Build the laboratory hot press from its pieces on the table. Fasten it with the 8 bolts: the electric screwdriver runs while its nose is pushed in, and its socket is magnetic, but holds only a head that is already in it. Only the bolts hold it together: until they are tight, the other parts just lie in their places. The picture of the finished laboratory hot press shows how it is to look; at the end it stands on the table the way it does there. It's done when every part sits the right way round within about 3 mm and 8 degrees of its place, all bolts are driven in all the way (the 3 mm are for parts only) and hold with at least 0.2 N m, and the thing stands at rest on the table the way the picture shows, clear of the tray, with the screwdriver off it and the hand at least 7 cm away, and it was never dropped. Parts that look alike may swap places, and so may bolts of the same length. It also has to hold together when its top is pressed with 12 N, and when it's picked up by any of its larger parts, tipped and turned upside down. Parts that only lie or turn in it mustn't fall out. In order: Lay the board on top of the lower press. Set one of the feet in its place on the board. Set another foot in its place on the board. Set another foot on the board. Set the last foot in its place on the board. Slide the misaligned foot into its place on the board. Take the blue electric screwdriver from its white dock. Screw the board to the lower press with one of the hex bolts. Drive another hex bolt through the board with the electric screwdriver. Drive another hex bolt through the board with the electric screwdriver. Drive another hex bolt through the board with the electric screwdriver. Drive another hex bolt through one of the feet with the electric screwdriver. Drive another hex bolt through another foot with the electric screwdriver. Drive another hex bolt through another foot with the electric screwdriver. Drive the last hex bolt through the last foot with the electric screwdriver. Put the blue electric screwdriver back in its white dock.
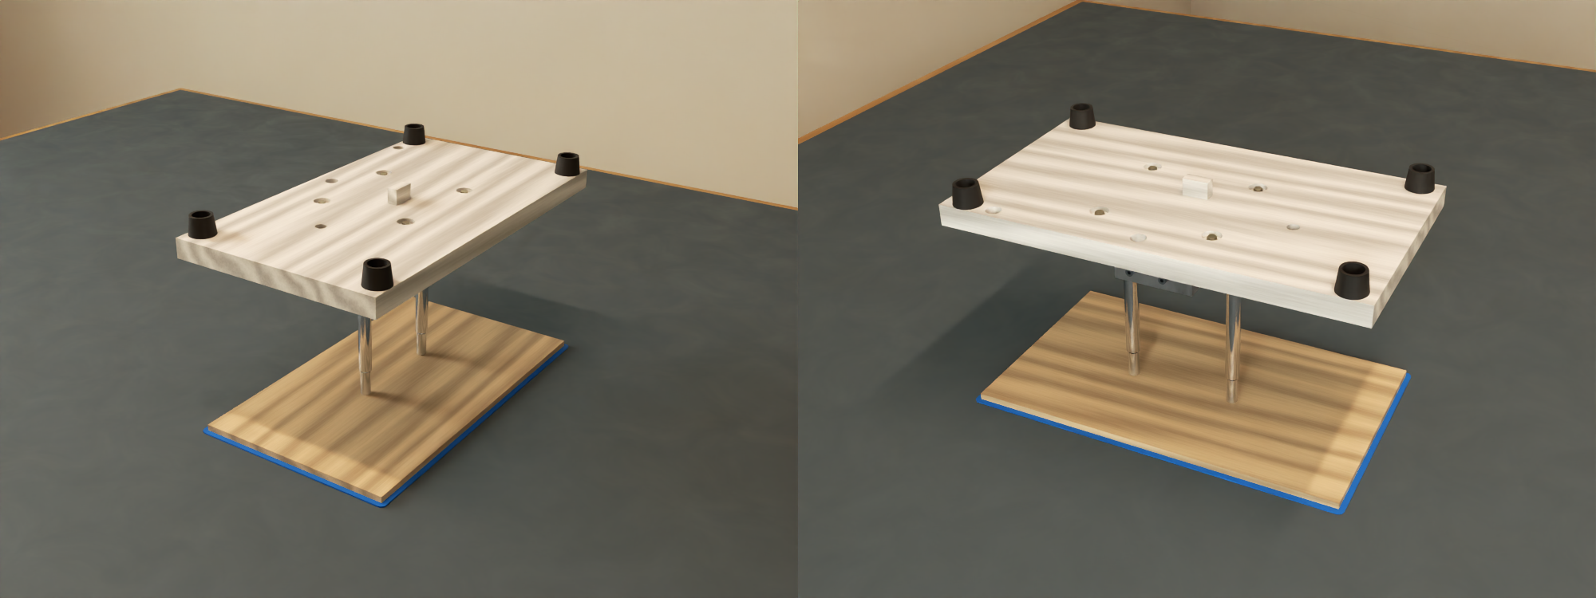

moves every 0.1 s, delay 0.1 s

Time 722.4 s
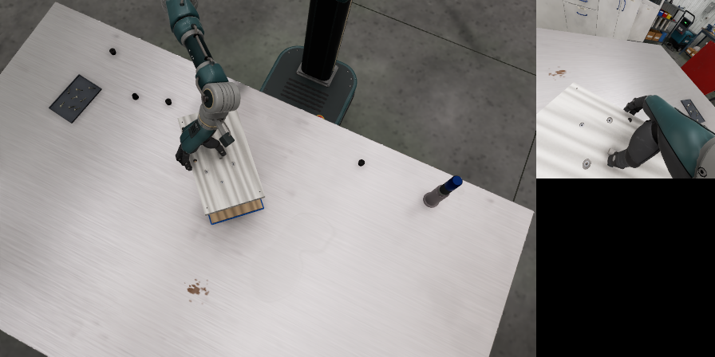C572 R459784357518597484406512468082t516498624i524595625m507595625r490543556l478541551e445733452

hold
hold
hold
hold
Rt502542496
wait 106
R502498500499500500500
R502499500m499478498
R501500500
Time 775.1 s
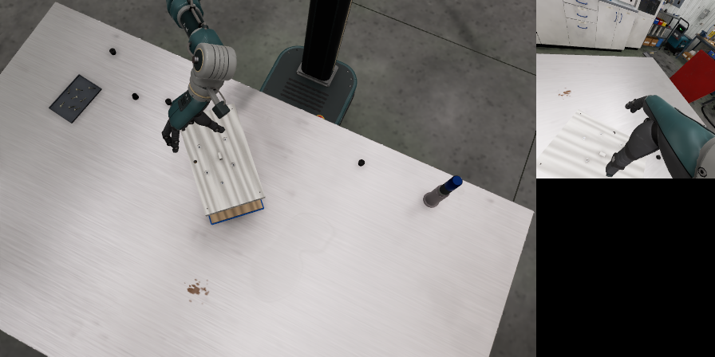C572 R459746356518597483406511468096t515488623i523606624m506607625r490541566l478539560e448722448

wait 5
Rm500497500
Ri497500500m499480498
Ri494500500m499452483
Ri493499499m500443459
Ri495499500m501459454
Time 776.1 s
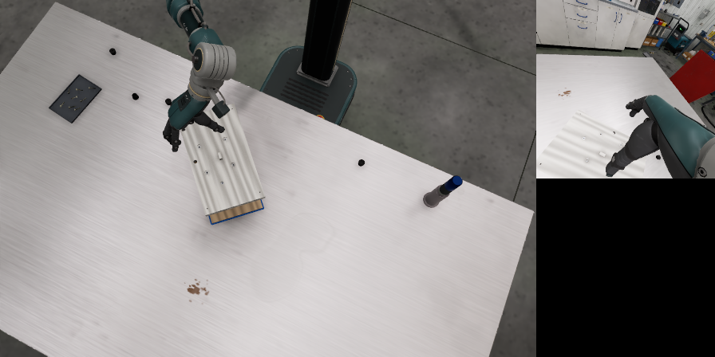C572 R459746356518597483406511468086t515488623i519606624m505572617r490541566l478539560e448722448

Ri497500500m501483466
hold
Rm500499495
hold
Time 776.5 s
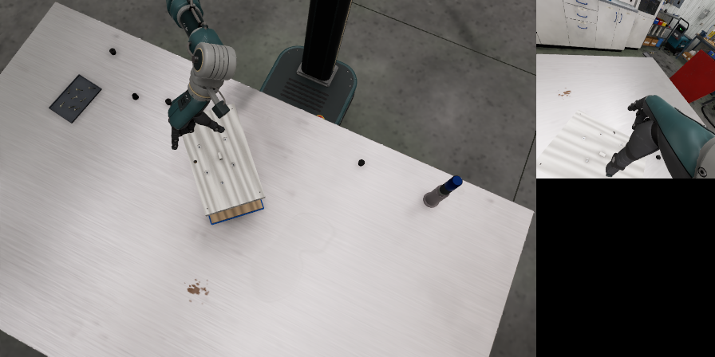C572 R459746356518597483406511468072t515488623i515606624m506544575r490541566l478539560e448722448

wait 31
R501500501t500506502i500498501
R499504503502496499500t500511502i500493502
R496511506503491498500t501515501i500489501
R491519511504485497500i500488501
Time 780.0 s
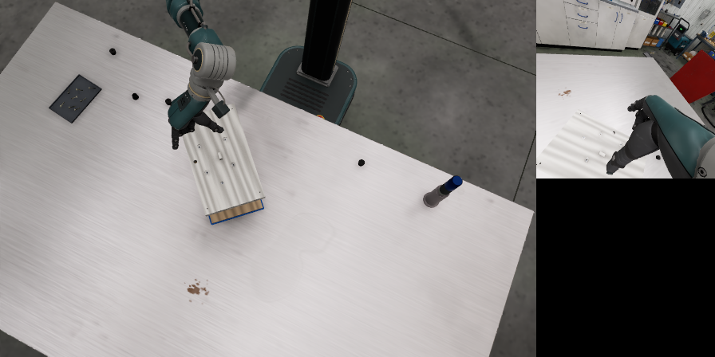C572 R459747357519597485407513464063t514494624i515601625m506543574r490541566l478539560e447723450

R487525515504480497500i500489500
R483528522504475497500t500502499i500488500
R481530529503471498500t499501498i500488500
R479528535502470499500t499507500i500489500
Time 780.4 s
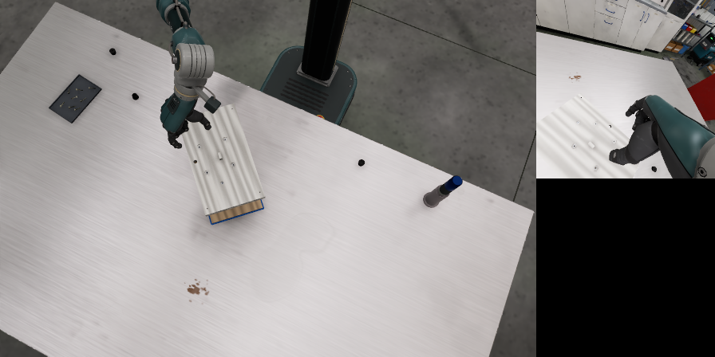C572 R453758364526597498423519439045t515504625i515585626m506543574r490541566l478539560e437731462

R479524538500471501500t500510500i500489500
R479518541498472503500t500510500i500495500e475509548
R479514543497472504500t500509500i500495500
R479512545496474506500t500500499i500498500
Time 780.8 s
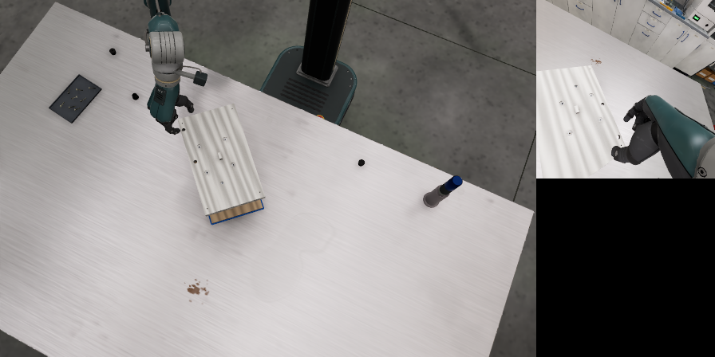C572 R443768381522597508454517413030t515514625i515575626m506543574r490541566l478539560e427735482

R479512545495475508500t501506499i501488498m500500499r500500499l501500499
R480518543495477509500t502520496i503477494m500500497r500500497l501500497
R483525539496480510500t503535490i505466487m500500497
R486534533496483510500t499500501i498509502m500500501r500499501l500500501
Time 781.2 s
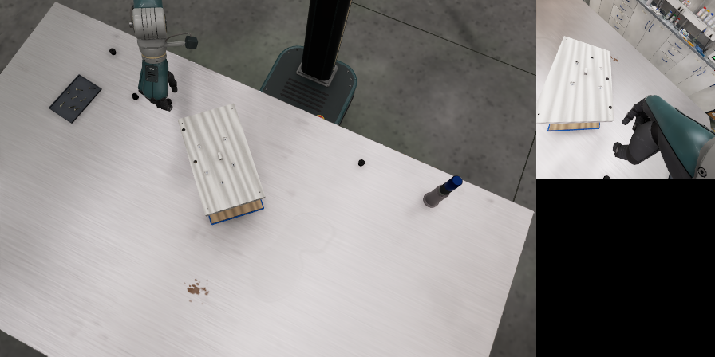C572 R434775399508599507486508401009t516527623i517558622m506543572r490541564l479539558e422737504

R487540529496484509500r500500502l500500502
R489543527497486509500i497523506r500500502
R491544526497487509500r500500501
R492543524497487509500i500502500
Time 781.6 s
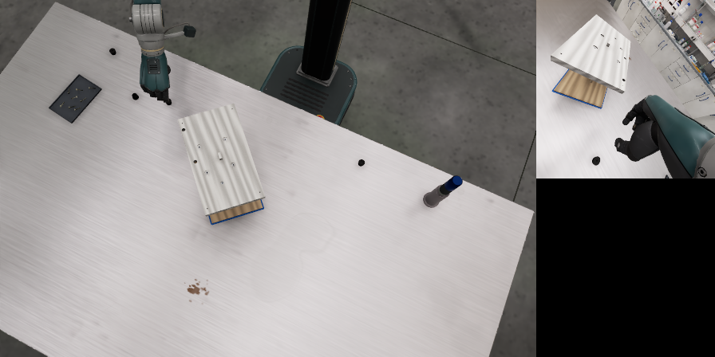C572 R428791411493600502507502400020t515522625i515571625m506543574r490540565l479539559e422738517

R492542524497487510500e502499521
R493537521497488510500
R495531517497490508500
R497523512498492506500
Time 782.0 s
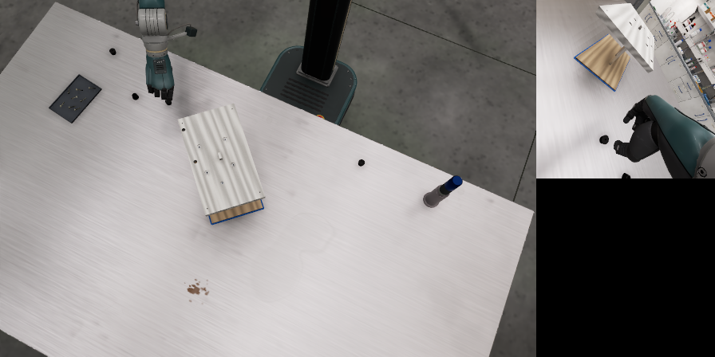C572 R424808420480598495525500403022t515521625i515572626m506543574r490540566l479539559e423739525

R498516509499495505500
R499509506499497503500
R501503503
hold
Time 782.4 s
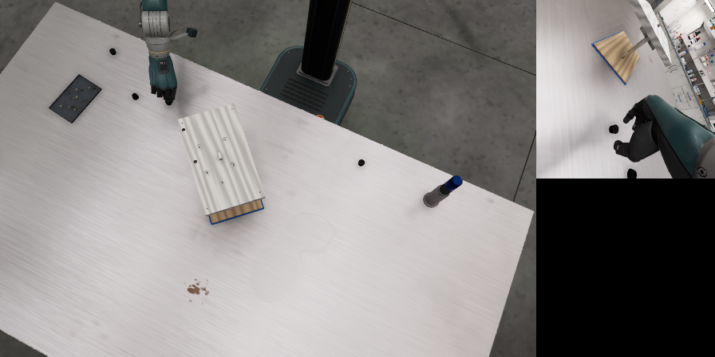C572 R422814423475596492532500405022t515521625i515572626m506543574r490540566l479539559e424739526

hold
hold
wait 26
R501500500500500501500
R502501500499500504500
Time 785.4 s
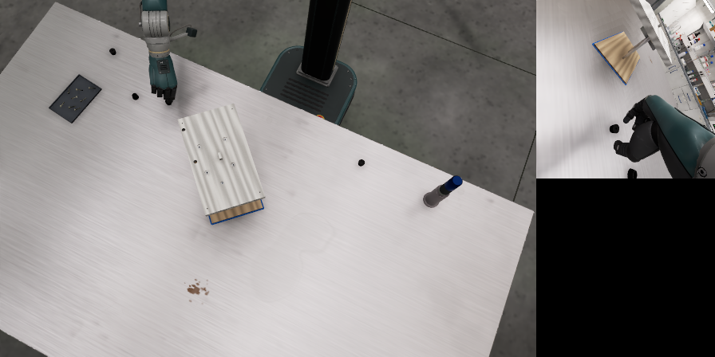C572 R422814423475596492532500405022t515521625i515572626m506543574r490540566l479539559e424739526

R503502500497500508500
R503503500496500513500
R503505499495500516500
R504506498493500519500
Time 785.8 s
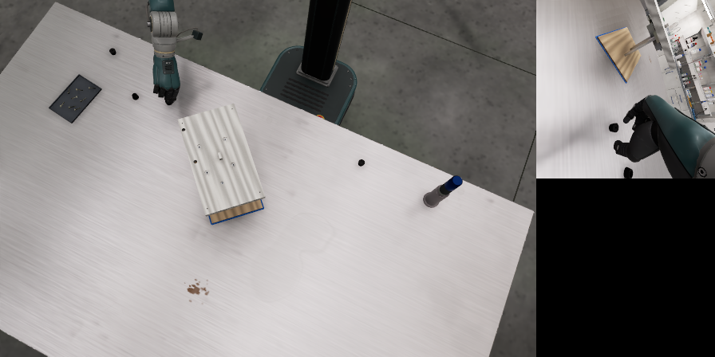C572 R422815422460591487532501405022t515521625i515572626m506543574r490540566l479539559e424741527

R504507497493500522500
R504507497493500522500
R504506497493500519500
R503505498494500515500
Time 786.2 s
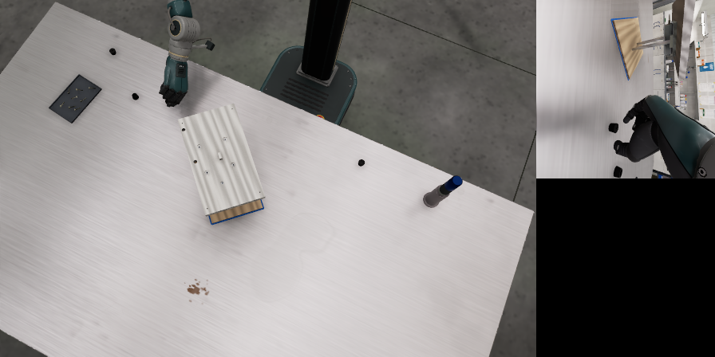C572 R423818421436574479531501405022t515521625i515572626m506543574r490540566l479539559e428751528

R502505498496500512500
R501507499498500508500
R501509500499500505500
R501509501499500502500
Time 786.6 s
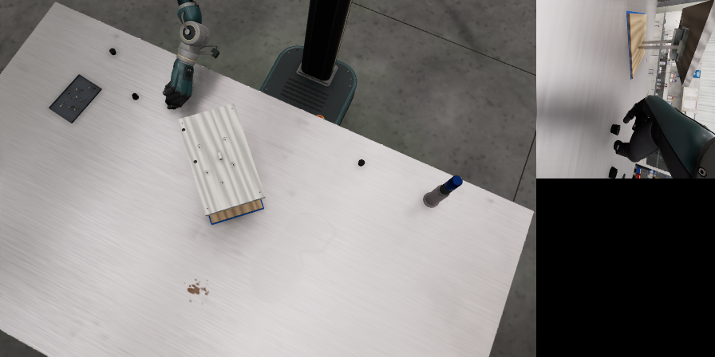C572 R422821420427565477531501405022t515521625i515572626m506543574r490540566l479539559e431756528

R502508501t500505500i500496500
Rt500507500i500495500
Ri500494500
Rt500506500i500494500
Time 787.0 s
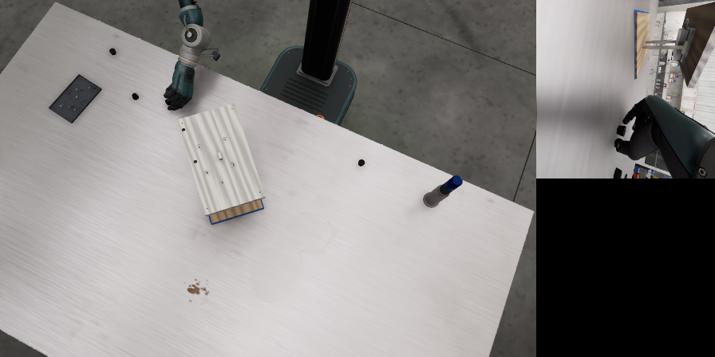C572 R422823420427564476531500405014t515527625i515568626m506543574r490540566l479539559e431758528

Rt500505500i500494500
R501500500t500505500i500494500
Rt500505500i500494500
Rt500503500i501494500
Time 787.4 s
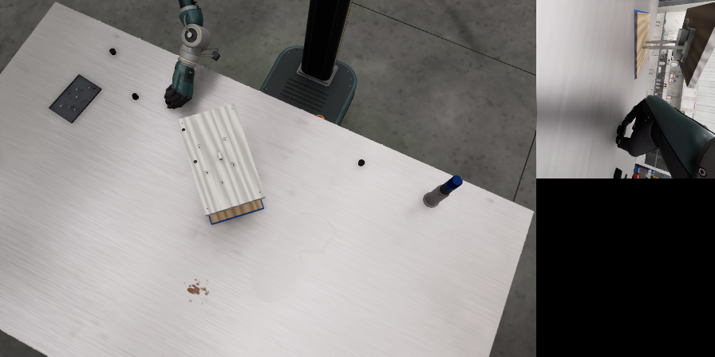C572 R422823420427564476531500405006t515531625i515562626m506543574r490540566l479539559e431758528

Rt501504498i501495498
Rt501509497i501492497m500500497r500500498l500500498
Rt501510497i501492497r500500497
Rt501510497i501492497m500500497l501500497
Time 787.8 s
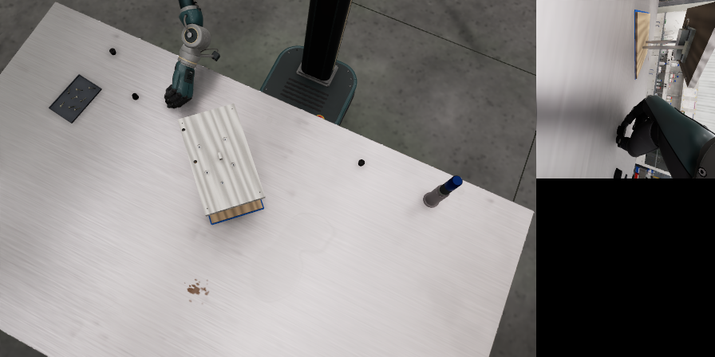C572 R422823420427564476531500405005t515532624i515561625m506543572r490540564l479539558e431758528

Rm500500497r500500497
Rm500500497r500500497l501501497
Rt501509498m500500497
Rm500500497r500500497l500500498
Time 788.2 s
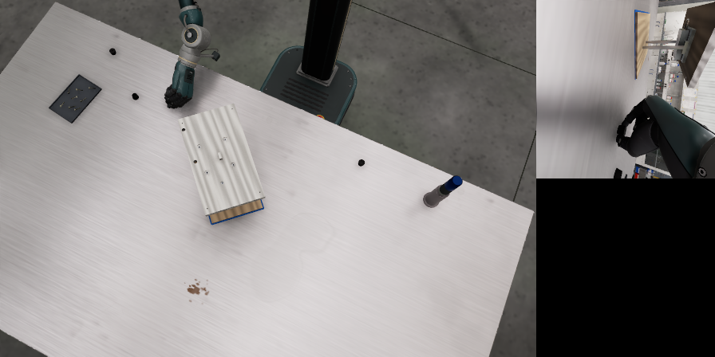C572 R422823420427564476531500405005t515533624i515561625m506544569r490540561l479540555e431758528

Rm500500497l500500498
Ri501491498m500500497r500501497l500500498
Rm500500497l500501498
hold
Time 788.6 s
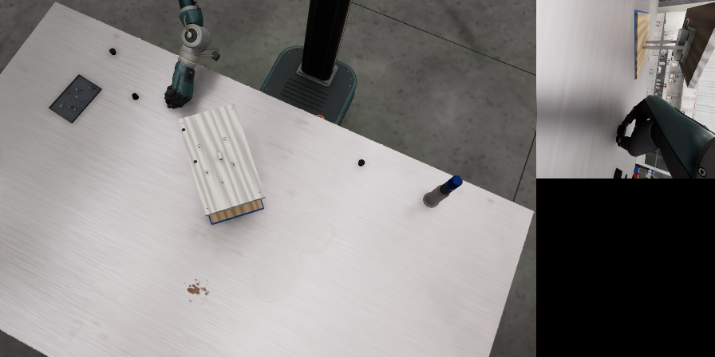C572 R423823420427564476531500405005t515533624i515561626m506544565r490541558l479540553e431758528

Rm500501498r499501499l500501499
Rl500501499
Rr500501499
Rr500501499l500501499
hold
Rr500501499
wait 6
R501497500500500499500
R501492500502500495500
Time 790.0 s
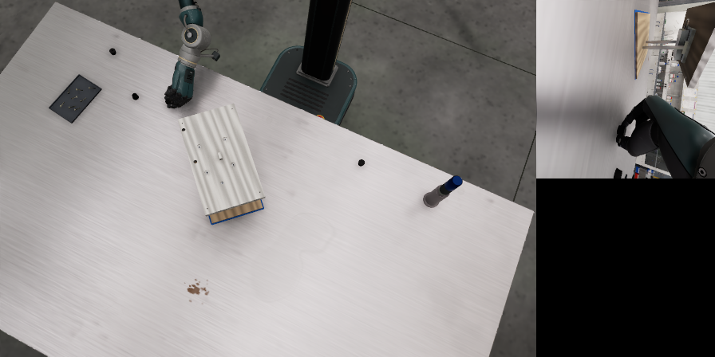C572 R423823420427565476531500405005t515533624i515561626m506545563r490543556l478542551e431758528

R500488499503500491500
R498490499505500486500
R497494499507500482500
R497496499507500479500e487472490
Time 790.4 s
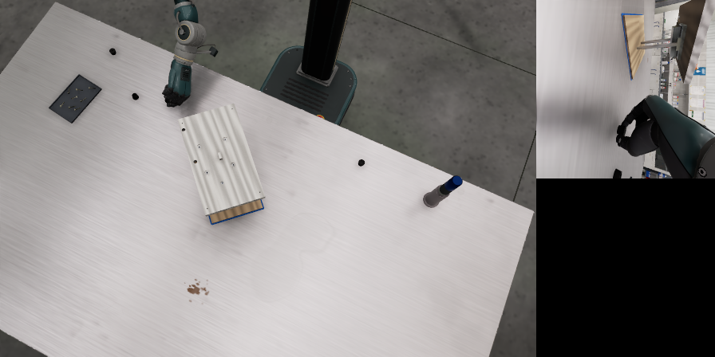C572 R422820420438576480531501405005t515532624i515561626m506545563r490543556l478542551e427750527

R497496499507500478500
R497496499508500478500
R497497500508500477500
R497497500508501477500e497494490
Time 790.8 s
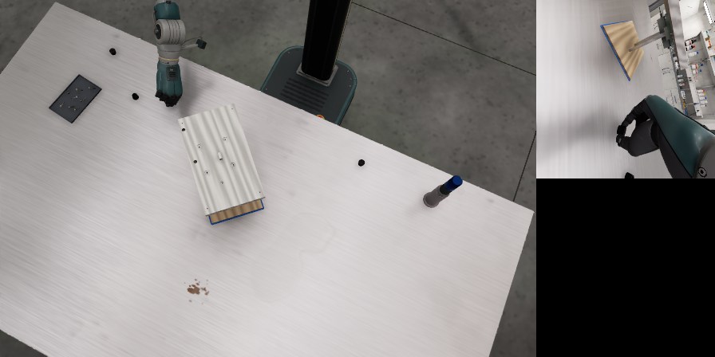C572 R421820420464593489532501405005t515533624i515561626m506545563r490543556l478542551e423741522

R497498499508501476500e501506490
R499499499508500474500
R498499498509500472500
R497499498509500471500
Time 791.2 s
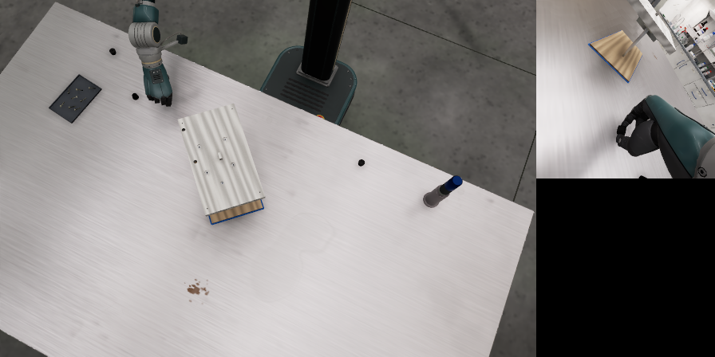C572 R421820420499600501531501405005t515533624i515561626m506545563r490543556l478542551e424744516

R498500498509500472500
R498500498509500474500
R498501498508500478500
R499503499506500482500
